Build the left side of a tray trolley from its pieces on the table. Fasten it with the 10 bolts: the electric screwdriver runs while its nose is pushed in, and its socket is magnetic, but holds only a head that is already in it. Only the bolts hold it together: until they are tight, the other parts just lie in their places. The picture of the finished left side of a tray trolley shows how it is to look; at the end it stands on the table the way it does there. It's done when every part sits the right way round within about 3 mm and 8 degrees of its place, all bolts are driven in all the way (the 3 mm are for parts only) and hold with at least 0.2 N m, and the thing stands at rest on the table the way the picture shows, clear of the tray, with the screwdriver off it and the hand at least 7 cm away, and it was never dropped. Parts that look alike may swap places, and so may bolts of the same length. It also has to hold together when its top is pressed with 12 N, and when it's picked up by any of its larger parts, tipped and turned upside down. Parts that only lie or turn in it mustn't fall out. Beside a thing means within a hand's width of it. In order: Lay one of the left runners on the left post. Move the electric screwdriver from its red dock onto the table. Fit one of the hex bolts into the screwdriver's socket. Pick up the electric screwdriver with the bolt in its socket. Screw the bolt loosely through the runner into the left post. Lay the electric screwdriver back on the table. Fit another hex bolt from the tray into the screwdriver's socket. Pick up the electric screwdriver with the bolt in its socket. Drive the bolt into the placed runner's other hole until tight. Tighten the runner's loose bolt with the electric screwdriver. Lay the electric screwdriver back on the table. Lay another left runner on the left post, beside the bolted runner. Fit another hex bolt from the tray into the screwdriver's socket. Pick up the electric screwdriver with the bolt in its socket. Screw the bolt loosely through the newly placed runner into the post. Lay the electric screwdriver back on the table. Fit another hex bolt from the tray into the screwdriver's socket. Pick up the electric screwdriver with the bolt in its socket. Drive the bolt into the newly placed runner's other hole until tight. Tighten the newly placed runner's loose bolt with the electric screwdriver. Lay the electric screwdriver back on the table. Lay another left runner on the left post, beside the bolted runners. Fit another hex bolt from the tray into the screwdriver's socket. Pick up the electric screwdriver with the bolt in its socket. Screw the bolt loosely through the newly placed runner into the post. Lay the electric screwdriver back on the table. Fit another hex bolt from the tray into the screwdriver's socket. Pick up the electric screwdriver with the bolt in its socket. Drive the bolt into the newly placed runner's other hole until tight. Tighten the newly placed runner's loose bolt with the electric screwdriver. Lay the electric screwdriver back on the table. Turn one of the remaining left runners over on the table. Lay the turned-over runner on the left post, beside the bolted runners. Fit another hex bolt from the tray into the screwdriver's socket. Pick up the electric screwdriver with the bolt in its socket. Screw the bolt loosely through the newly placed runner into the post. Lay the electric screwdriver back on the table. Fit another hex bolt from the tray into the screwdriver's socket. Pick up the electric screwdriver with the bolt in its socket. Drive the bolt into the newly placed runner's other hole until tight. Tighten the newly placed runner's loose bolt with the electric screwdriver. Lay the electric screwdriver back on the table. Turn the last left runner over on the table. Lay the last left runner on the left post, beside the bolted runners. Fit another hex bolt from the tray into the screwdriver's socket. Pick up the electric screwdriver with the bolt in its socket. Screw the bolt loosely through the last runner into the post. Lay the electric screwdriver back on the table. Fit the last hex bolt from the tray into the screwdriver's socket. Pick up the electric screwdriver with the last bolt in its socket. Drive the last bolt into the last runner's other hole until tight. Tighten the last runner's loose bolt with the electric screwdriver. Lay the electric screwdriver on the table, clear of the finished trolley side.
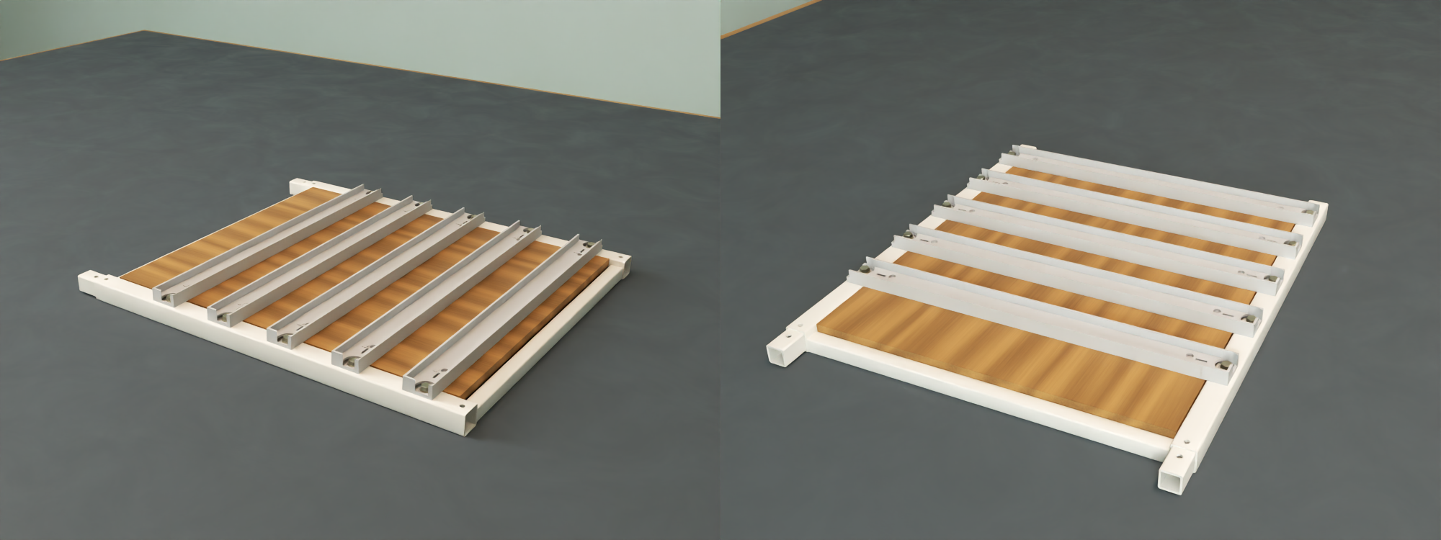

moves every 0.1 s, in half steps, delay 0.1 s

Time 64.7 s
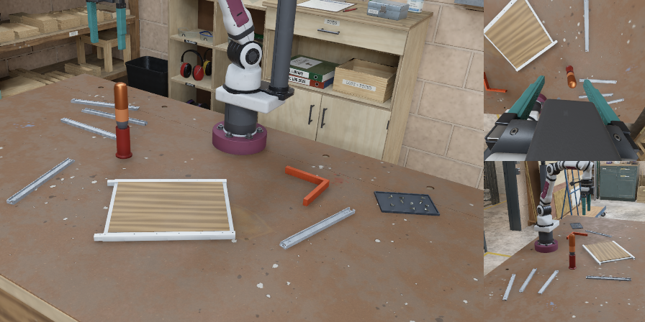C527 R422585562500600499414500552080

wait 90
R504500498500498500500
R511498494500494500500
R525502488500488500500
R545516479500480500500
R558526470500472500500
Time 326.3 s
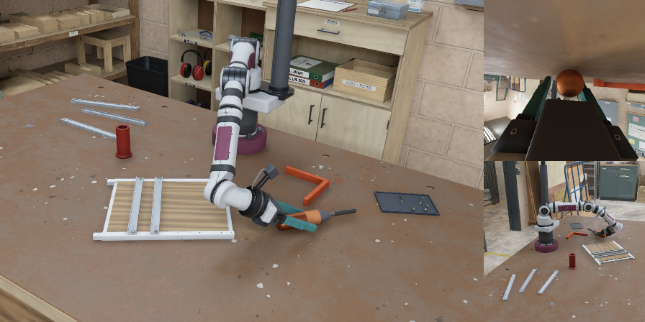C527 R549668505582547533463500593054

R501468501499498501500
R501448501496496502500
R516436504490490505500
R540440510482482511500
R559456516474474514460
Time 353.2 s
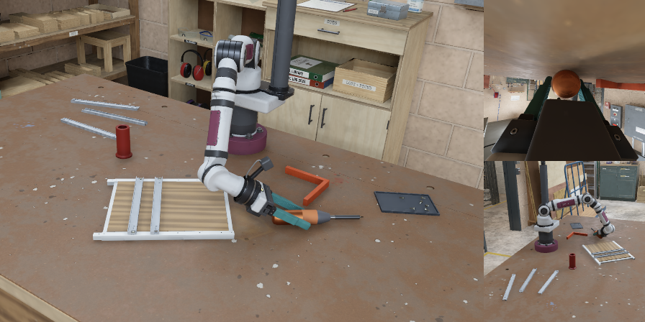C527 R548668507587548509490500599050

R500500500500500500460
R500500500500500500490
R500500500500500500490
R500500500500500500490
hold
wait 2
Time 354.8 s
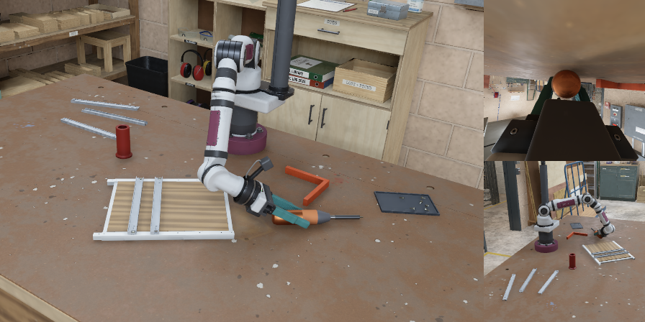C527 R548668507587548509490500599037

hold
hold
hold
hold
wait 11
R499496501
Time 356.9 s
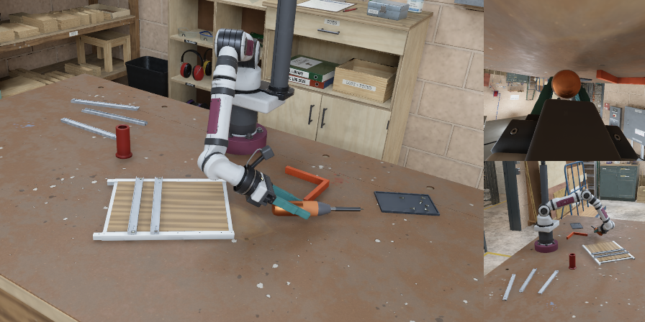C527 R547658507587550507489506599037

R469424460463492507500
R461444439456490509500
R458464422452490513500
R457478417452490516500
R459488415454488517500
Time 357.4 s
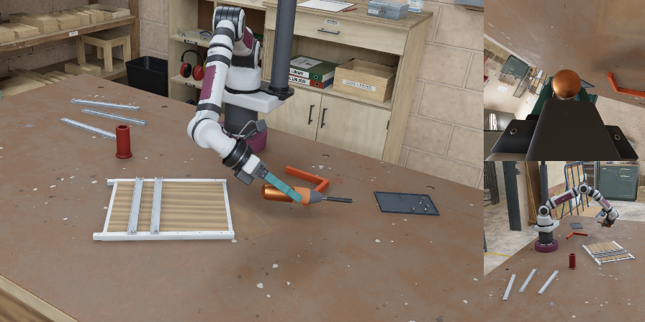C527 R537645490580559493477541588037

R457492417455486519500
R455492420457486520500
R452492422457486520500
R448494427458486521500
R445492433461484524500
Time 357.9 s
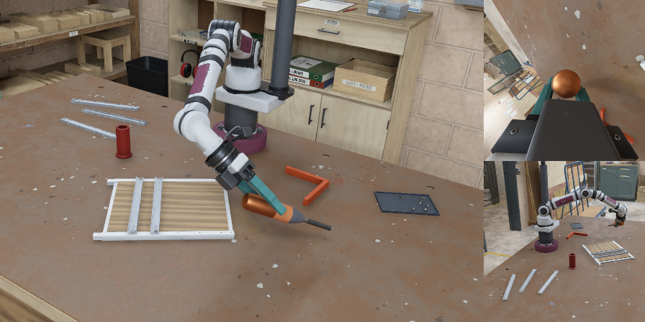C527 R524643469570568479455564562037

R440490438461482527500
R431488444463480528500
R422484458463480531500
R416482476463478534500
R416480496466476534500
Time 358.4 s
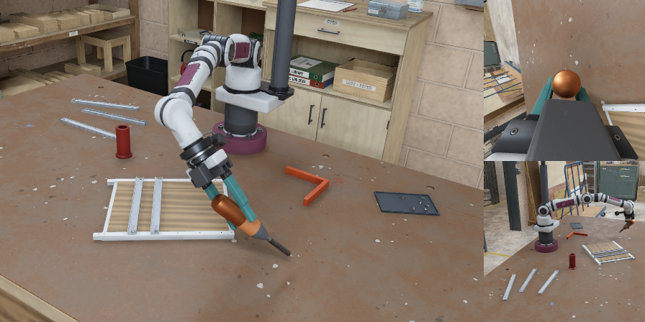C527 R506639458554577467428563529037

R420480516471476534500
R429480529476476532500
R436480539479478532500
R439480547481478532500
R441478554486476533500
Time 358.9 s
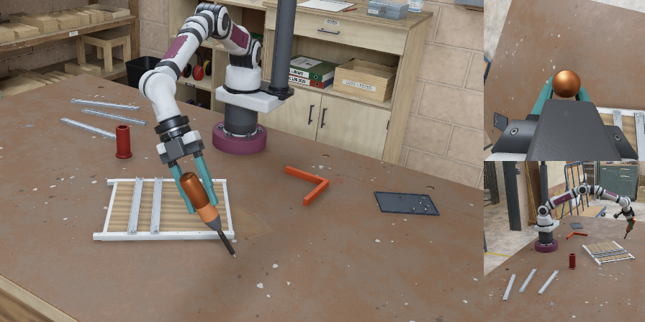C527 R487635465538582458409541499037

R440474559487474534500
R438472560488474533500
R436472558490476531500
R435474549491478530500
R439480536494480527500
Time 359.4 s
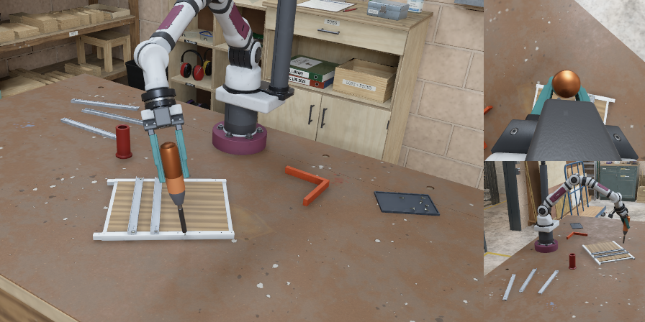C527 R470628480522586455404511475037

R451494520498484520500
R468504508499490513500
R485508502
R497508500
hold
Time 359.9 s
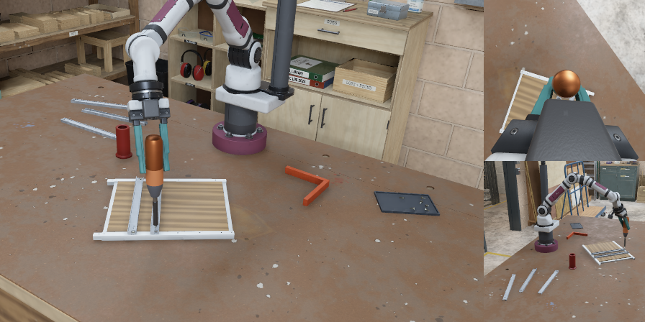C527 R463629483516588455406500467037

hold
hold
hold
hold
hold
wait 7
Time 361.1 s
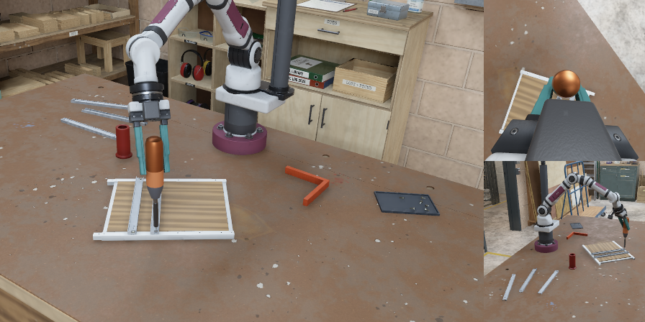C527 R463629483516588455406500467037

hold
hold
hold
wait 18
R499500501
R497504503
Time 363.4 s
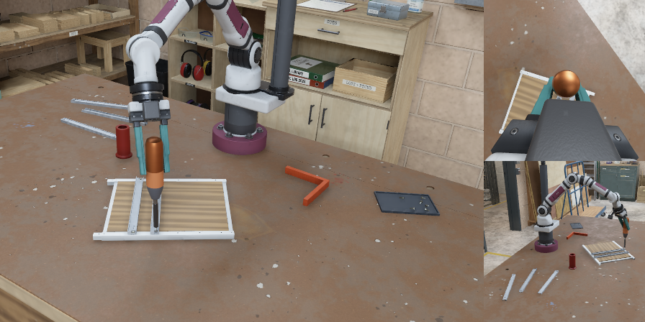C527 R463629483516588455406500467037

R497506503
R497504503
hold
R499502501
R501502501
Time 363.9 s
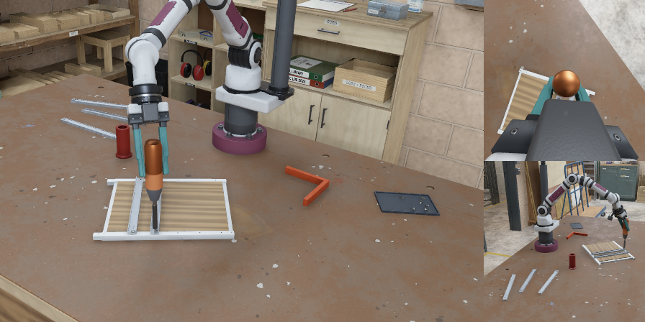C527 R462630483516588455406500467037

R501502501
R500498500
hold
hold
hold
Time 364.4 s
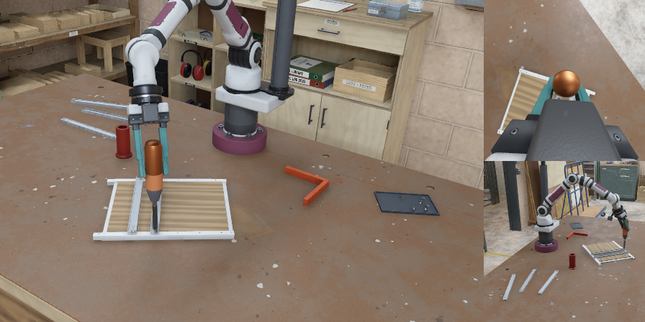C527 R462631484516588455406500467037

hold
hold
hold
hold
hold
hold
R500500500
R500502500
R500498500
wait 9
R501500499
hold
R501502499
R501502499
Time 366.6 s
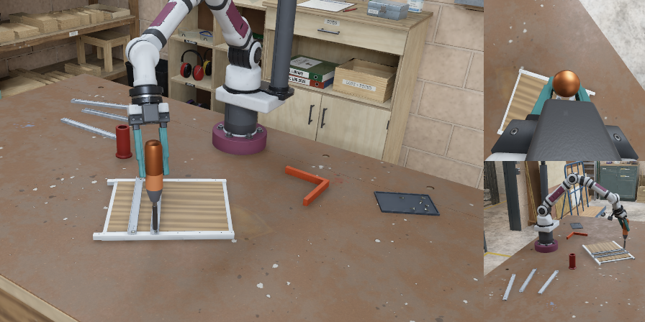C527 R463631483516588455406500467037

R503502500
hold
R501498501
R502496504
hold
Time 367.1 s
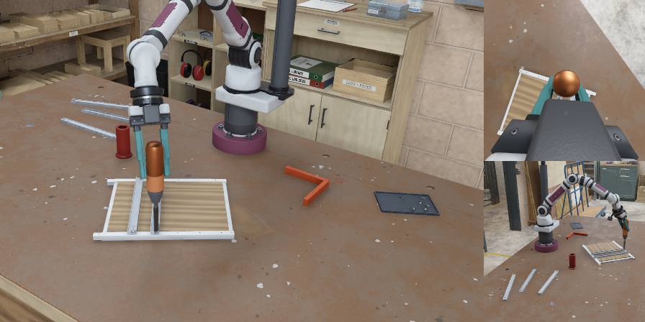C527 R463631484516588455406500467037

R499498504
R497498503
R497498500
R496498499
R496498499
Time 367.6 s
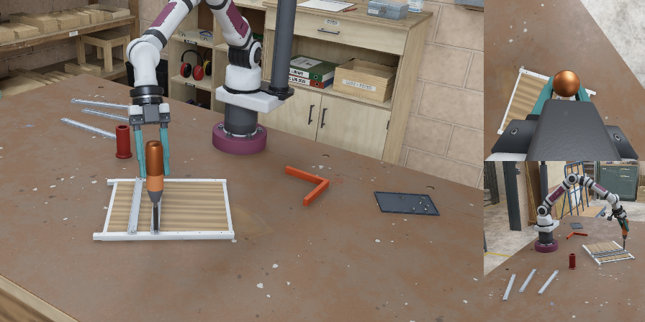C527 R463631484516588455406500467037

R499498499
R500498497
R501496496
R503496497
R504498498
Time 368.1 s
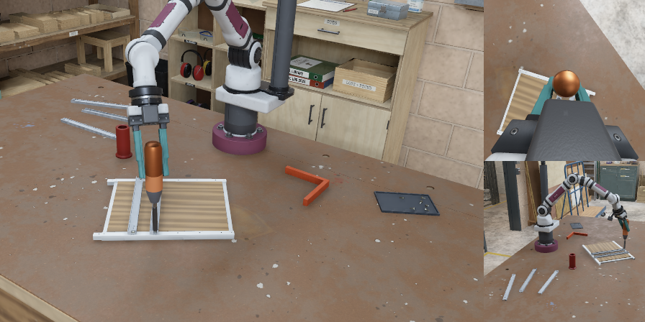C527 R463631483516588455406500467037

R504498501
R503496503
R502496504
R500498503
R497498500
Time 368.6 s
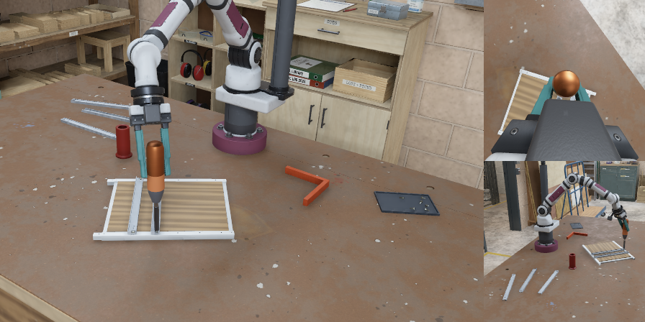C527 R463631484516588455406500467037

R497500500
R497500500
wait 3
R500498500
hold
hold
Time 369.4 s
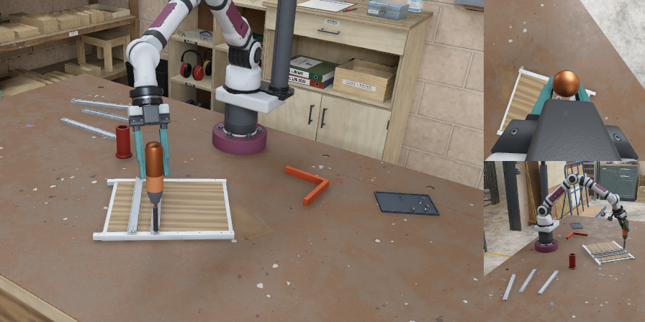C527 R463631483516588455406500467037

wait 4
R499500501
R497502503
R497504503
R496504502
R497504500
R499504499
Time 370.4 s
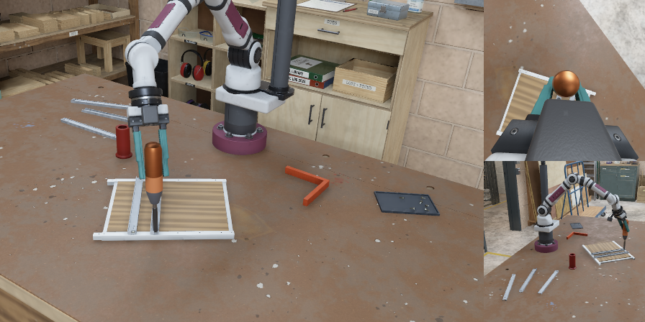C527 R462632484517587454406501467037

R500502497
R500502497
R501504499
R503504500
hold
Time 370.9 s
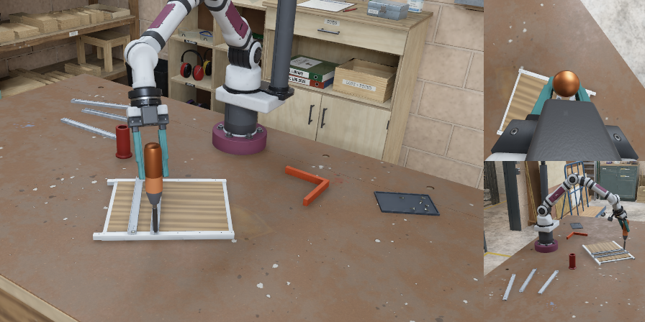C527 R462632483516588455406501467037

R503502503
R502502504
hold
R497504503
hold
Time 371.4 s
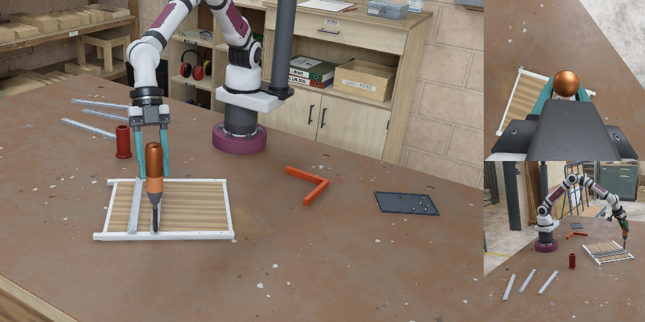C527 R463632484516587454406500467037

R496504502
hold
R496502499
R496502499
hold
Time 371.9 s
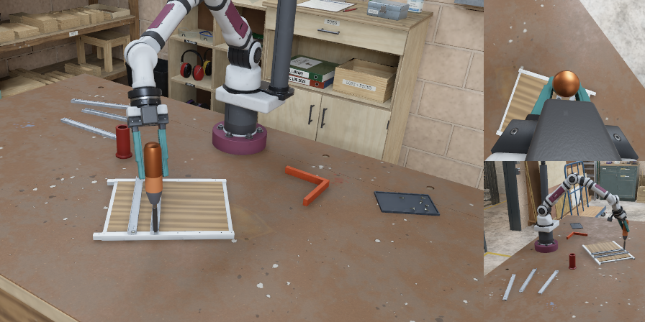C527 R462632484517587455406502467037

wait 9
R500504500
R501506499
R503506500
hold
R500506500
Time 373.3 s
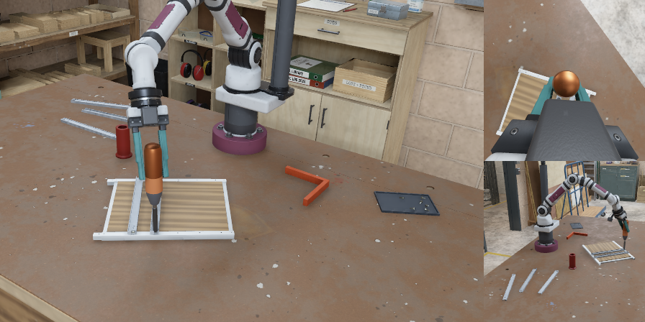C527 R462632484516588455406501467037

hold
R500506500
R500506500
R500508500
hold
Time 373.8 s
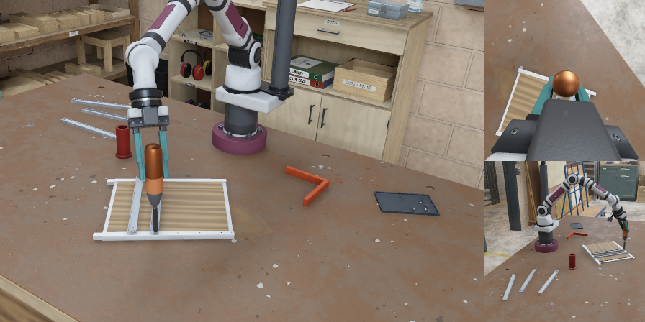C527 R462633484516588455406501467037

hold
R500506500
R500508500
hold
hold
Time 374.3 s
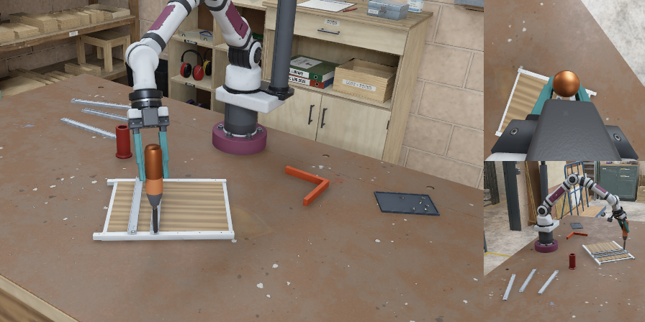C527 R462633484516588455406501467037

hold
R500508500
hold
hold
R500508500
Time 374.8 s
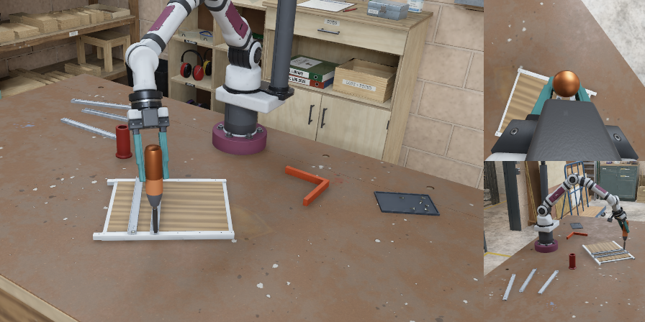C527 R462633484516588455406501467037

hold
hold
hold
R500508500
hold
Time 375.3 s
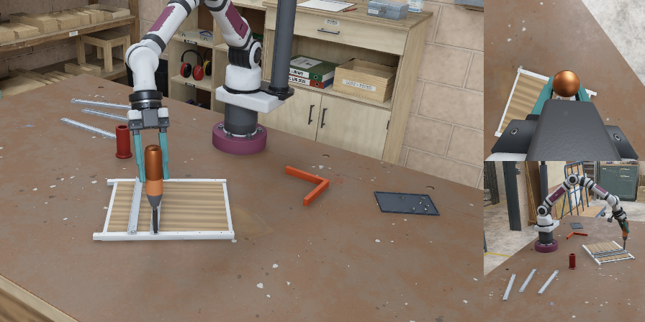C527 R462633484516588455406501467037

hold
R500508500
hold
hold
hold
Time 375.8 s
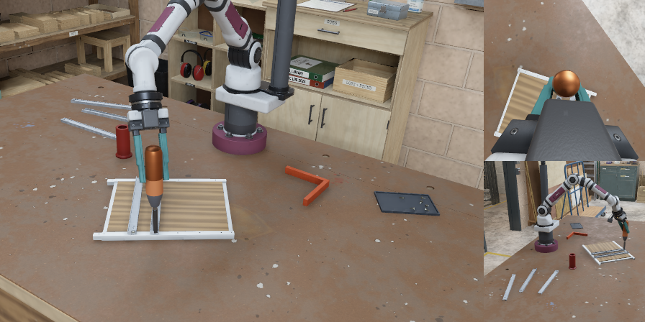C527 R462634483517588455406501466037

R500508500
hold
hold
hold
hold
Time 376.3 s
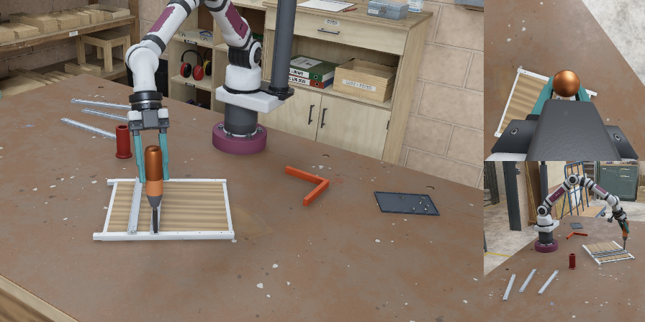C527 R462634483517588455406501467037

hold
R499508501
hold
hold
R500508500
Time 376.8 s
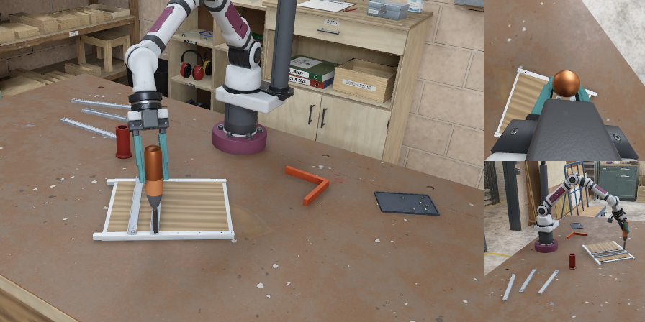C527 R462634484517587454406501467037

hold
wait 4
R499500501
R497494503500500500500
R485496513493500490500
R468502525484500479500
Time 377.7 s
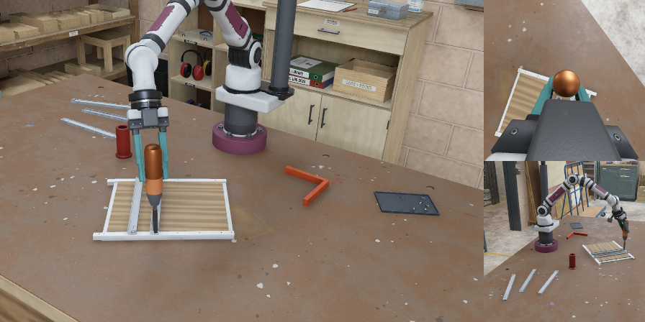C527 R462633484518587453406502467037

R461506530481500474500
R463506531482502475500
R464510530484502477500
R467510527485500478500
R478504518491500486500
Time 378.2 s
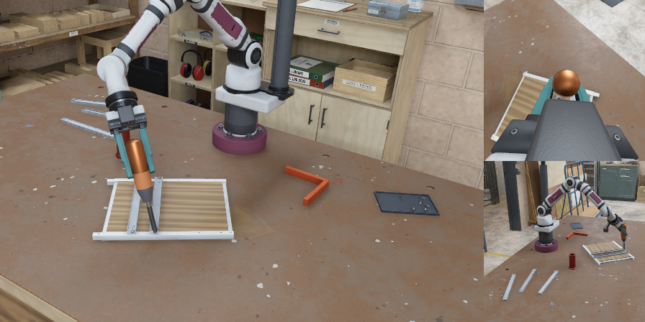C527 R453634491539566436408520465037

R492496509
R499494504
hold
R500496500
hold
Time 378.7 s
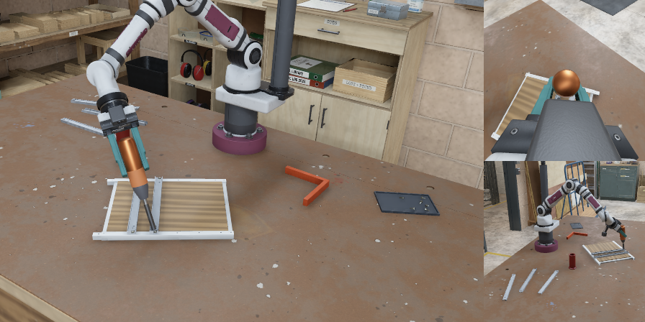C527 R451634493541564435409522464037

hold
R500498500499500499500
hold
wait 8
R499490501
R497480506500498503500
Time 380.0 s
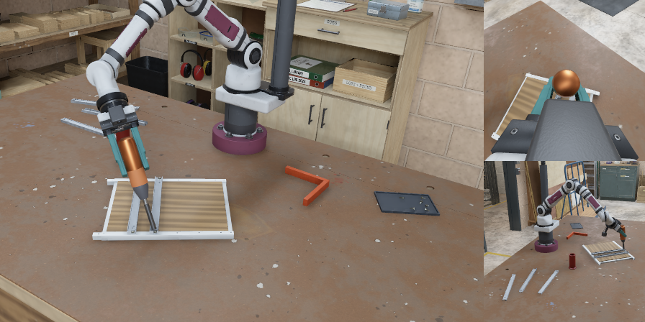C527 R451634493541564435409522464037

R490474523500488508500
R480474539502476515500
R469480548502466521500
R464484554504460525500
R483486571505456524500
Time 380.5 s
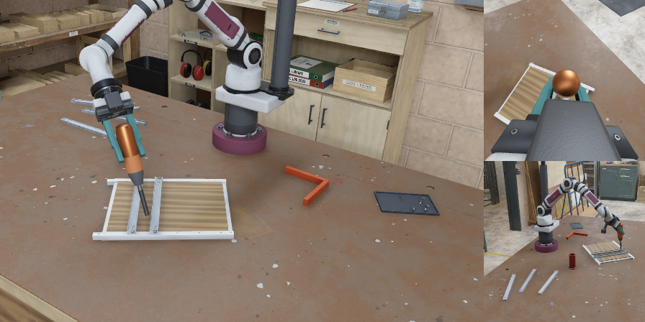C527 R446628501544570444416511448037

R506488588505456524500
R522490594506456522500
R530492597508456521500
R535492595509456517500
R536492594509460514500
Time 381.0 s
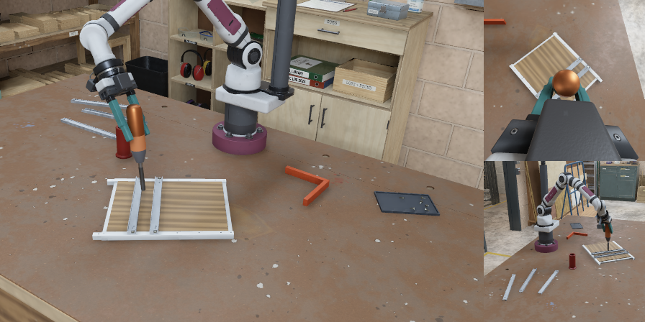C527 R450626525545583466441499419037

R533492585509466511500
R527496574507472510500
R519510550506480505500
R509522528504488501500
R503522511
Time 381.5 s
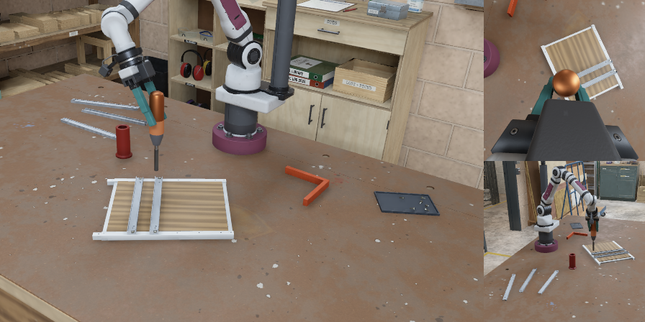C527 R456627543543588482463499407037

R500514503500498500500
hold
R500500500
hold
hold
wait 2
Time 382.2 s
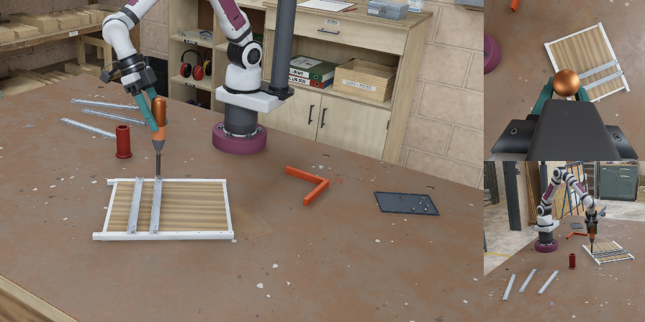C527 R457630544544588483464500407037

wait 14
R500500500
R503504500
R506508500
R504508498
R501508499
R500506500
